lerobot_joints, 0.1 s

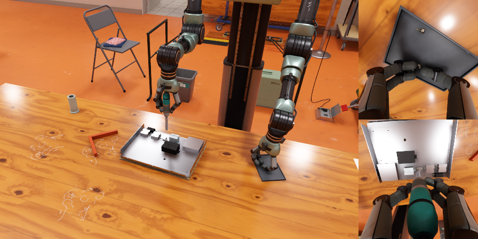R joints 2 -2 96 -4 -97 93, 436 -235 181, 2 -3 -100, -6 -100 3, 19, tips 0 -18 145, 12 20 146, -12 16 146. L joints 16 -3 43 6 -58 -132, 451 180 3, 2 -13 -99, 64 76 -9, 7, tips 0 13 129, 12 -11 131, -12 -11 130. Torso joints 932. Base. Camera 1380 127 827, -78 -26 -57, -32 95 2
{"right_j1.pos": 2.4, "right_j2.pos": -1.8, "right_j3.pos": 95.6, "right_j4.pos": -3.6, "right_j5.pos": -96.7, "right_j6.pos": 93.3, "right_grip.pos": 15, "right_thumb_x.pos": 0.0, "right_thumb_y.pos": -17.9, "right_thumb_z.pos": 144.8, "right_index_x.pos": 11.5, "right_index_y.pos": 19.9, "right_index_z.pos": 146.1, "right_middle_x.pos": -11.5, "right_middle_y.pos": 15.6, "right_middle_z.pos": 145.9, "left_j1.pos": 16.2, "left_j2.pos": -2.6, "left_j3.pos": 43.3, "left_j4.pos": 6.3, "left_j5.pos": -58.2, "left_j6.pos": -132.2, "left_grip.pos": 5, "left_thumb_x.pos": 0.0, "left_thumb_y.pos": 12.7, "left_thumb_z.pos": 129.0, "left_index_x.pos": 11.5, "left_index_y.pos": -11.3, "left_index_z.pos": 130.5, "left_middle_x.pos": -11.5, "left_middle_y.pos": -11.2, "left_middle_z.pos": 130.5, "t1.pos": 932.0, "forward.pos": 0.0, "left.pos": 0.0, "turn_left.pos": 0.0}

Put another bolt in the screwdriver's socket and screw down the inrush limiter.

{"right_j1.pos": 2.3, "right_j2.pos": -1.9, "right_j3.pos": 95.8, "right_j4.pos": -3.7, "right_j5.pos": -96.8, "right_j6.pos": 93.3, "right_grip.pos": 3, "right_thumb_x.pos": 0.0, "right_thumb_y.pos": 6.2, "right_thumb_z.pos": 133.7, "right_index_x.pos": 11.5, "right_index_y.pos": -4.6, "right_index_z.pos": 135.4, "right_middle_x.pos": -11.5, "right_middle_y.pos": 1.2, "right_middle_z.pos": 139.8, "left_j1.pos": 16.1, "left_j2.pos": -2.6, "left_j3.pos": 43.4, "left_j4.pos": 6.3, "left_j5.pos": -58.2, "left_j6.pos": -132.2, "left_grip.pos": 0, "left_thumb_x.pos": 0.0, "left_thumb_y.pos": 7.7, "left_thumb_z.pos": 130.0, "left_index_x.pos": 11.5, "left_index_y.pos": -6.3, "left_index_z.pos": 130.5, "left_middle_x.pos": -11.5, "left_middle_y.pos": -6.2, "left_middle_z.pos": 130.5, "t1.pos": 932.0, "forward.pos": 0.1, "left.pos": 0.0, "turn_left.pos": 0.0}
